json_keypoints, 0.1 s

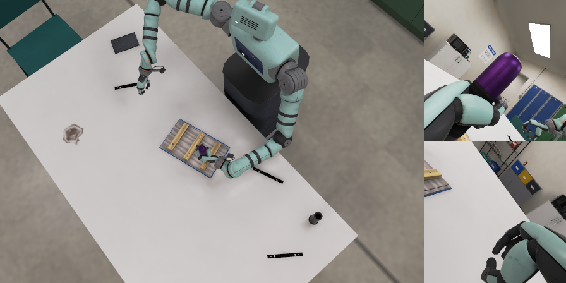R 549 -297 127, 0 0 -100, 97 25 0, 3, tips 15 28 90, 15 51 92, 6 37 62. L 535 130 183, -27 -96 11, -96 25 -12, 0, tips 31 -54 86, 16 -28 62, 5 -27 61. Base. Camera 830 697 1909, -19 -29 -94, -76 64 -5
{"right": {"points": [548.5, -296.6, 246.9, 537.8, -299.7, 126.9, 559.7, -294.0, 127.0], "thumb": [15.1, 28.4, 90.2], "index": [15.4, 50.6, 91.6], "middle": [5.6, 36.6, 61.8]}, "left": {"points": [566.9, 244.9, 170.6, 525.2, 132.5, 182.0, 544.4, 127.4, 184.5], "thumb": [30.6, -53.9, 85.9], "index": [16.2, -28.5, 61.8], "middle": [4.7, -27.3, 61.0]}, "base": [0.0, 0.0, 0.000]}

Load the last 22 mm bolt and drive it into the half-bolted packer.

{"right": {"points": [548.9, -296.4, 246.8, 538.1, -299.5, 126.8, 560.0, -293.9, 126.9], "thumb": [15.1, 29.2, 90.3], "index": [15.4, 50.1, 91.6], "middle": [5.6, 36.6, 61.9]}, "left": {"points": [566.6, 245.1, 165.9, 524.8, 132.9, 178.8, 543.9, 127.8, 181.2], "thumb": [27.9, -63.4, 80.1], "index": [17.5, -38.4, 43.8], "middle": [3.8, -37.3, 47.0]}, "base": [0.0, -0.1, 0.000]}
